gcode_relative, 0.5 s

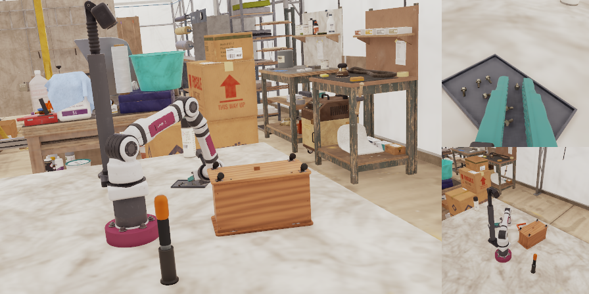R 290 459 24, -20 90 -38, 98 22 0, 17. Camera -60 -1504 608, 23 95 -22, 96 -25 -8

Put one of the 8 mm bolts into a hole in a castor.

G91 G1 X1.9 Y7.8 Z-8.6 A0.1 B-0.1 C-0.4 S12.7
